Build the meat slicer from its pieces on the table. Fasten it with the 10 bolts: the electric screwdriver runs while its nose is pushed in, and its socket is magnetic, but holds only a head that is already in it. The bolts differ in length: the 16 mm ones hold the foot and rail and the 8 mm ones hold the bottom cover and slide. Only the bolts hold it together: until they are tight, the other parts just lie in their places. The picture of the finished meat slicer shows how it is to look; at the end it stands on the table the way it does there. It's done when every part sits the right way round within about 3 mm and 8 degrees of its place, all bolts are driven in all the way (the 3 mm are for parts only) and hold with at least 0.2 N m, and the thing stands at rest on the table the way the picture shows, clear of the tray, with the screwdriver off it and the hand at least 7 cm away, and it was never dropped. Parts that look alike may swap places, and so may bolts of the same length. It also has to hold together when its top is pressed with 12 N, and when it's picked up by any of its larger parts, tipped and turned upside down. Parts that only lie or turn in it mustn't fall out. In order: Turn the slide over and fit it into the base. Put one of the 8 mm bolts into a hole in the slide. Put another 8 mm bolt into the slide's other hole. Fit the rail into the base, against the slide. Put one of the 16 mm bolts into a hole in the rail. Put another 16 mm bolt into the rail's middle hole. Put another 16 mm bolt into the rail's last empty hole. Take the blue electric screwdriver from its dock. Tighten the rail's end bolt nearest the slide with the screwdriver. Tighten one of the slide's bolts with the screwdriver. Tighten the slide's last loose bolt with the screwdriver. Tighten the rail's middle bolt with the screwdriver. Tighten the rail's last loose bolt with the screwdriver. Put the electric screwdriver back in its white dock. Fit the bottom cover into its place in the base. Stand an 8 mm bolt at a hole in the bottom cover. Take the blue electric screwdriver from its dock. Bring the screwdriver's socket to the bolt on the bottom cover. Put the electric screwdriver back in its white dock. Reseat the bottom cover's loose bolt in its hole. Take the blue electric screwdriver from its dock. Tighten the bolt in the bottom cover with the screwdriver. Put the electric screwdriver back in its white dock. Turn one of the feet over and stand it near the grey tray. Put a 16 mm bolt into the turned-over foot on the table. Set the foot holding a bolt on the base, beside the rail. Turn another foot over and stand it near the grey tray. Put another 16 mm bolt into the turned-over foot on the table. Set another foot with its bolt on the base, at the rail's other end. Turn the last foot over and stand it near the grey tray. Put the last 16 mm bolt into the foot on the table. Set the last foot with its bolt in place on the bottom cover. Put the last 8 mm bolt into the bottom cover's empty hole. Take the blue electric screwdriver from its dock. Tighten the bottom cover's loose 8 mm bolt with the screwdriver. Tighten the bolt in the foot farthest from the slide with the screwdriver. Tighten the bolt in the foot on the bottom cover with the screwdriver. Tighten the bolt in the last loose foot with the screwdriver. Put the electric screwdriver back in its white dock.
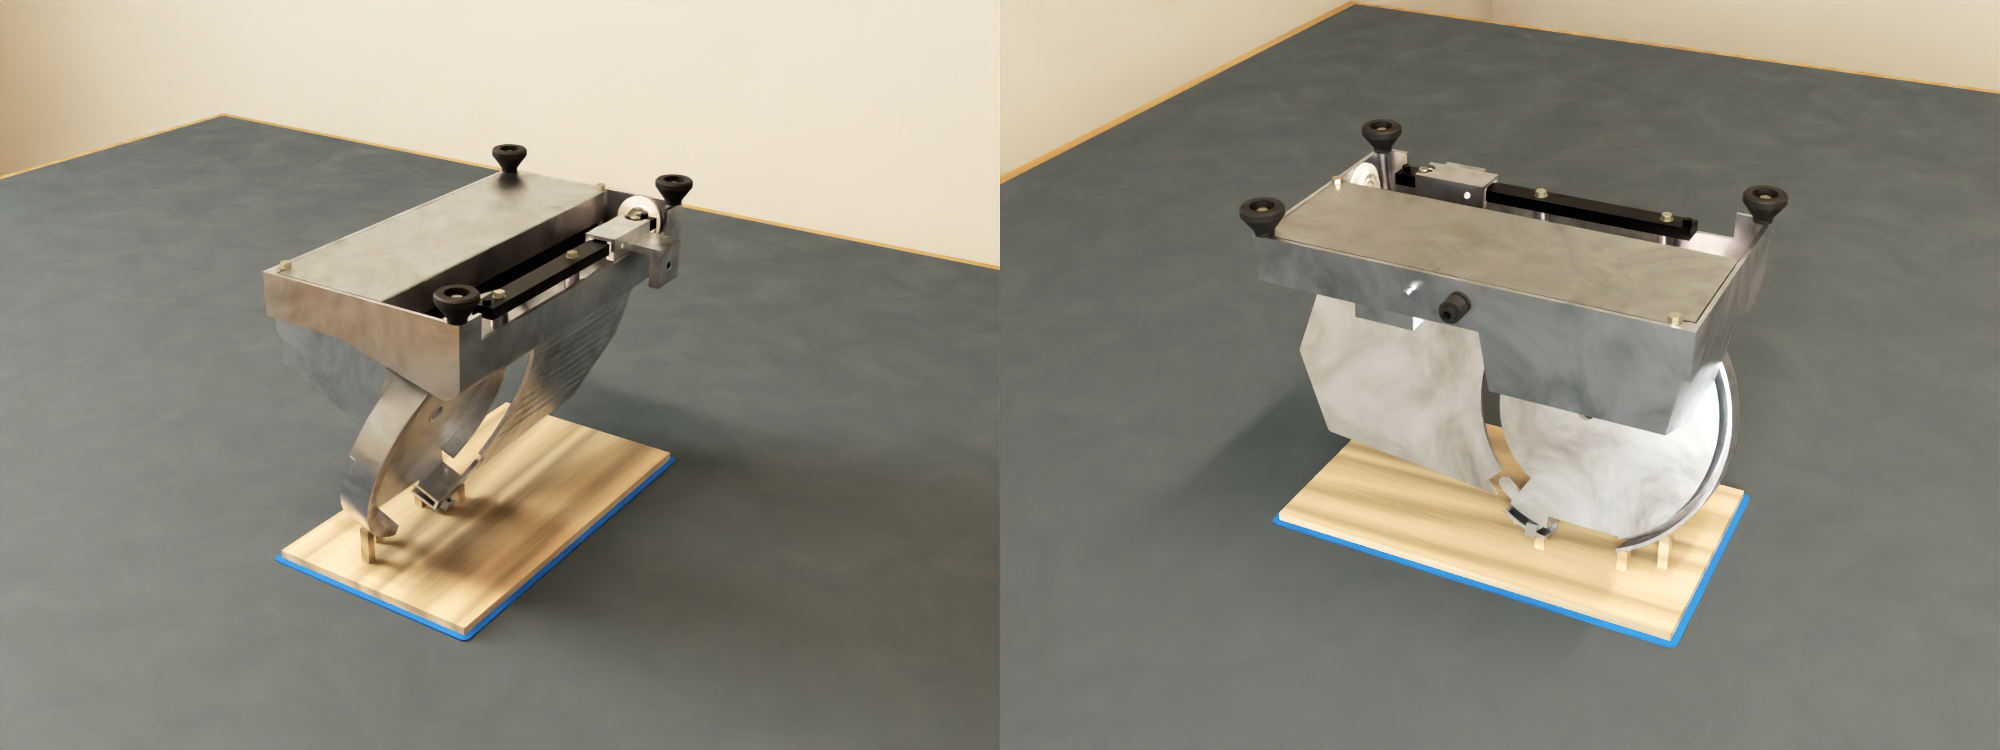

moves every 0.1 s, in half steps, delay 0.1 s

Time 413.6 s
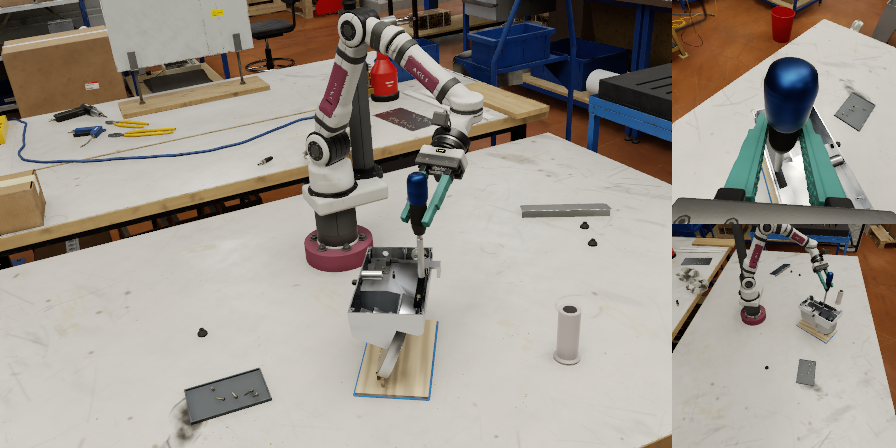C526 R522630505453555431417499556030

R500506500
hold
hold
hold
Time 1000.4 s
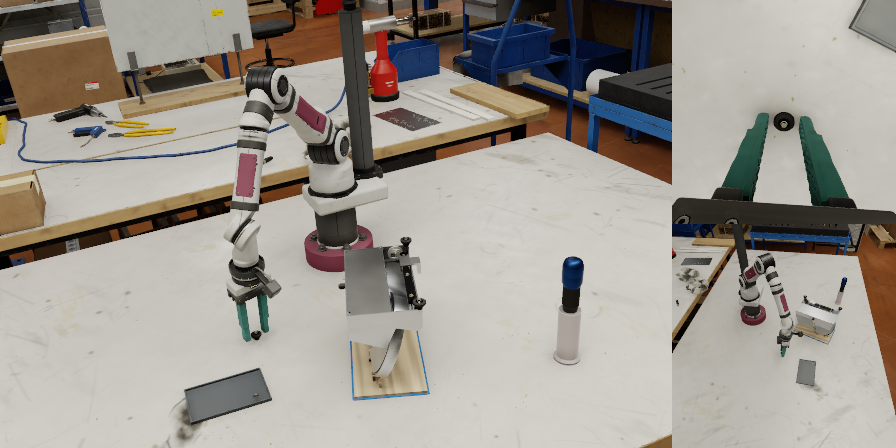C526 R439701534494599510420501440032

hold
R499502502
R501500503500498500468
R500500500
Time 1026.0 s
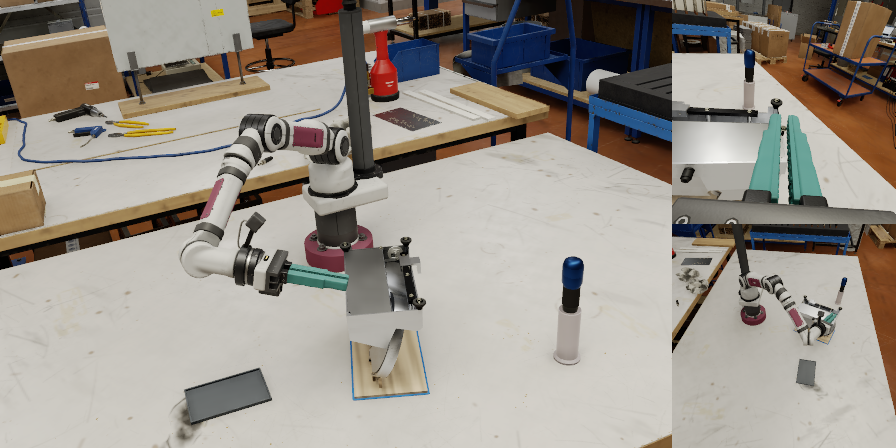C526 R493647485597518485485496401006

R501536498504502493500
R500530500501502498500
R500520500
R500510500
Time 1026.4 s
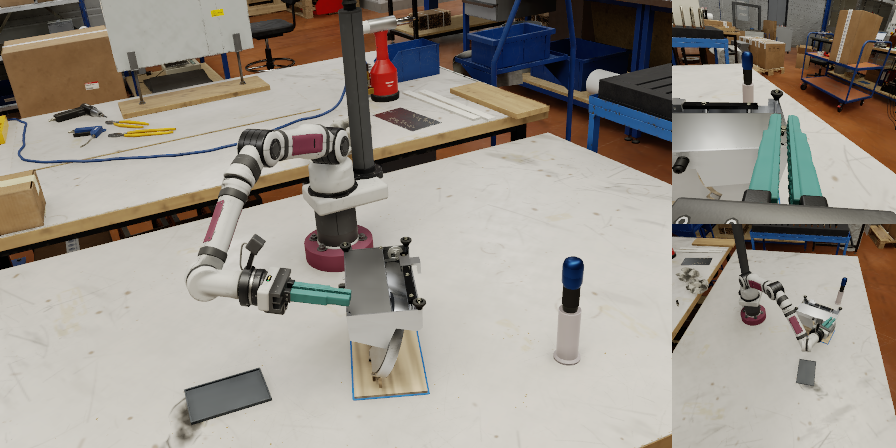C526 R493653485598514483483499401006

hold
hold
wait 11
R500502500
R502504501
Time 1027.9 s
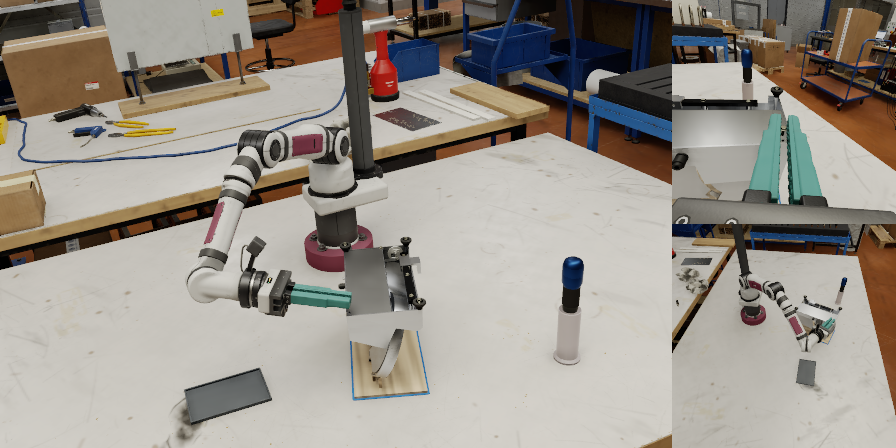C526 R493654485598515483483499401006

R504506502
R504506502
R504506502
R504506502
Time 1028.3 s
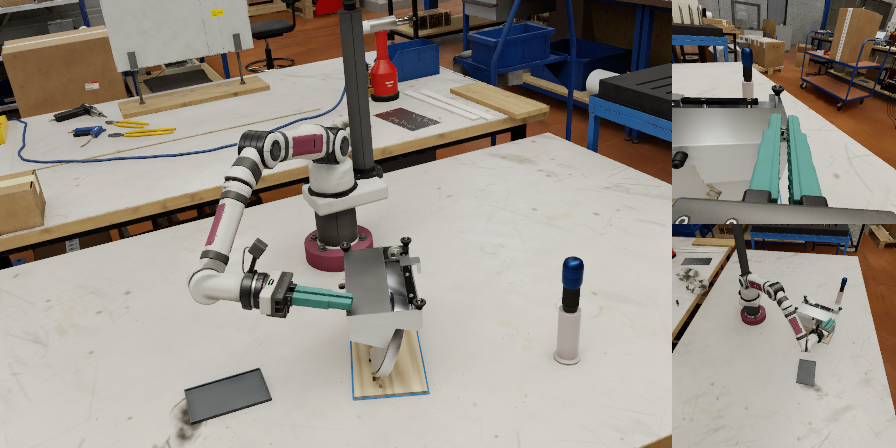C526 R494655485598515483483499401006

R502506501
R500504500
hold
R500502500500500500500
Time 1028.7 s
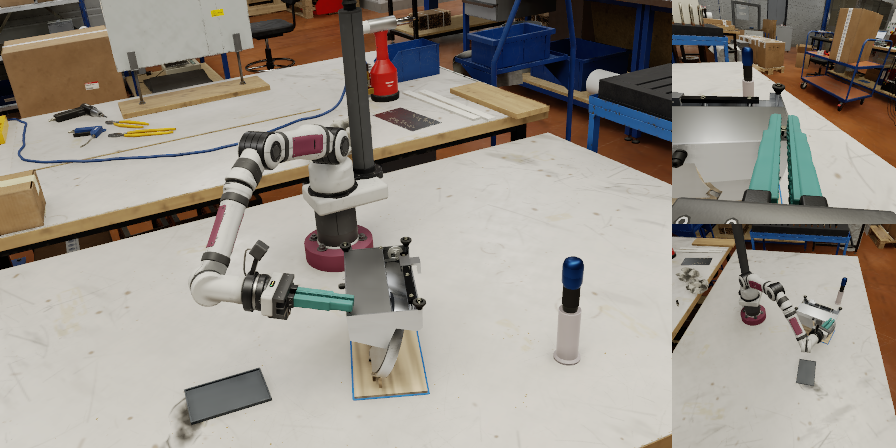C526 R494655486598514484484499401006

hold
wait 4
R500500500
R500498500
R498496499
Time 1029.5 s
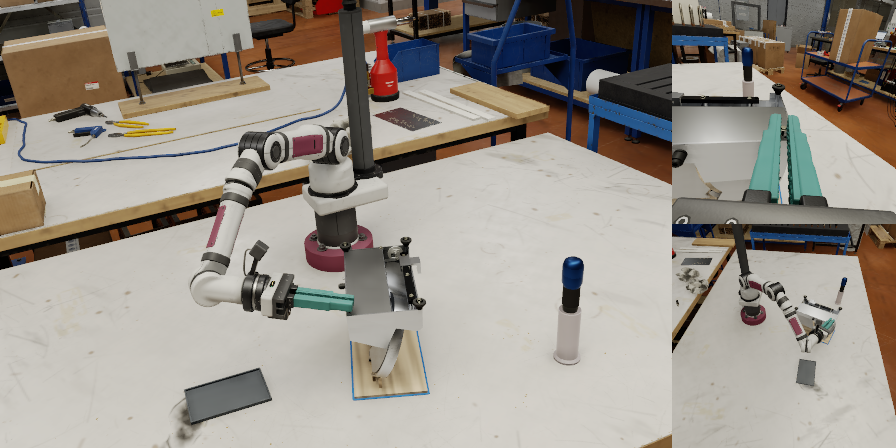C526 R494655486598514484484499401006

R496496498
R497498496
R497500496
R496502498
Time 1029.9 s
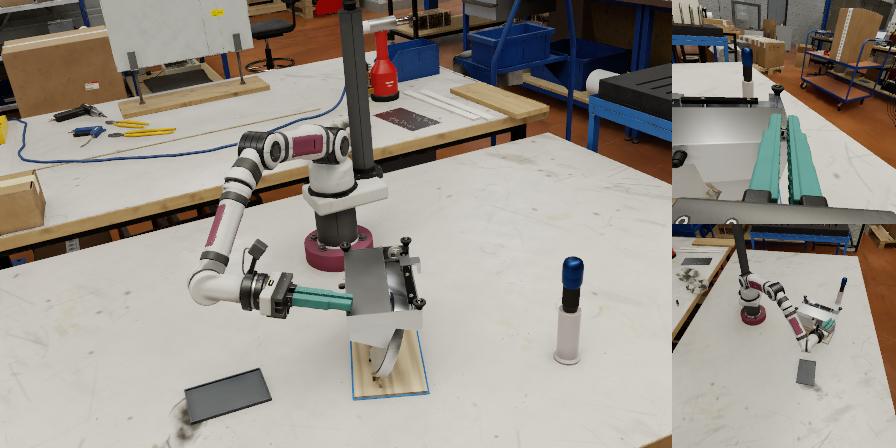C526 R494655485598515484484499401006

R498504499
R500504500
R500504500
R500504500
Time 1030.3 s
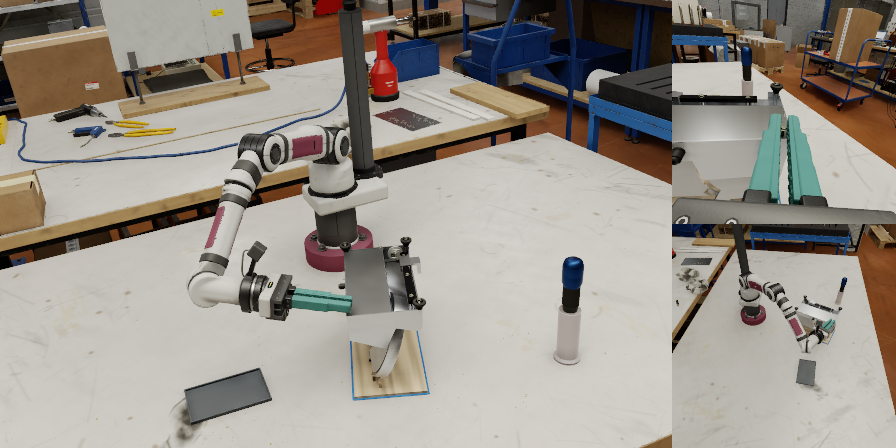C526 R493655485598514484483499401006

hold
hold
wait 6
R500502500
R500504500
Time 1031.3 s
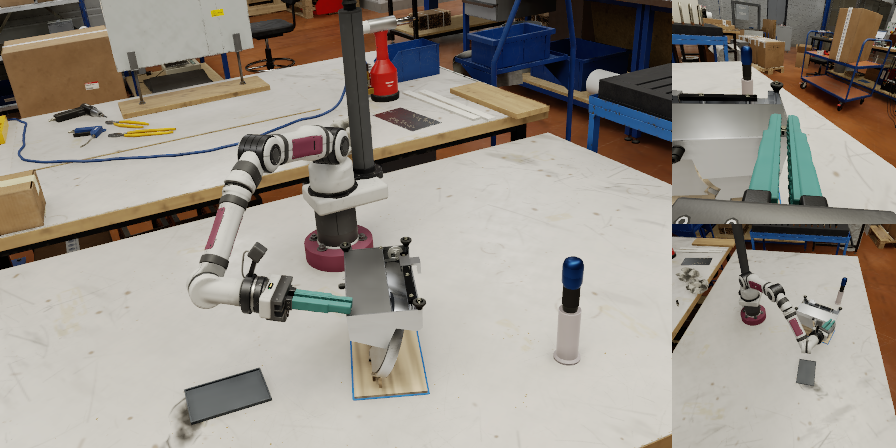C526 R493656485598514484483499401006

hold
R500502500
R500502500
hold
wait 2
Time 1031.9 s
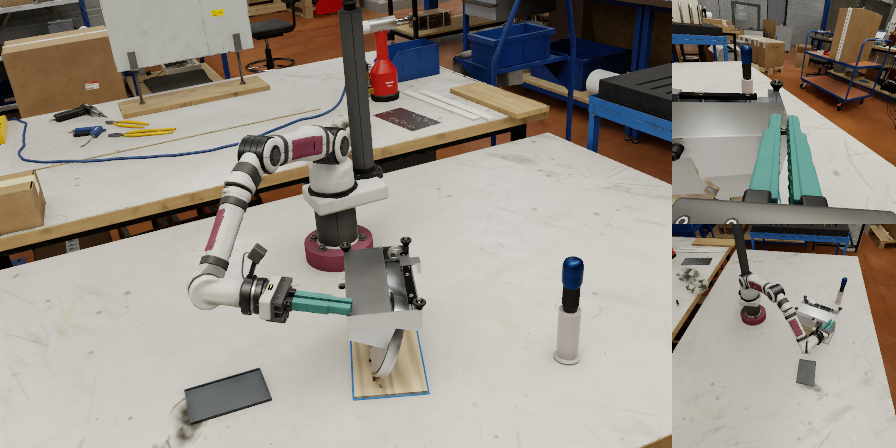C526 R493656485598514483483499401006

hold
R500502500500500500514
R500502500500500500513
hold
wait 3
